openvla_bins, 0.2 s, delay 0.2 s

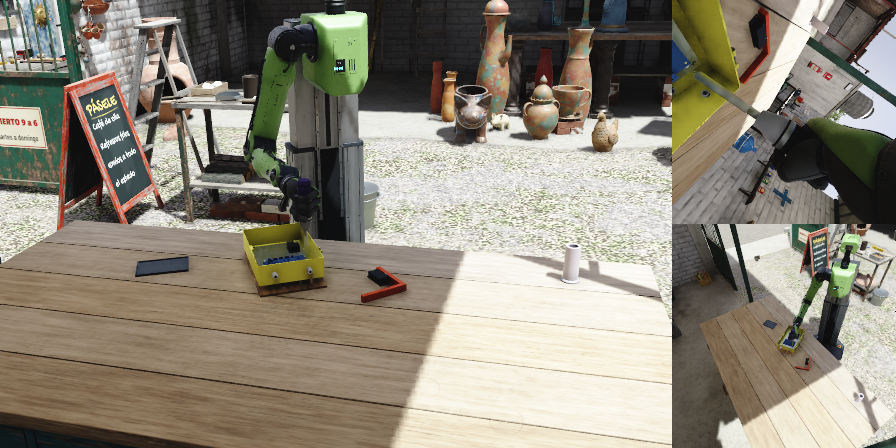R -103 -27 1765, -30 40 -87, 95 14 -27, 0, tips 37 65 102, 19 34 73, 6 33 72, -9 30 66. Base. Camera 1590, -3 -93 -37

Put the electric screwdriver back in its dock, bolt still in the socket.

128 125 126 129 128 129 0 128 128 128 128 128 128 128 128 128 128 128 128 128 128 128
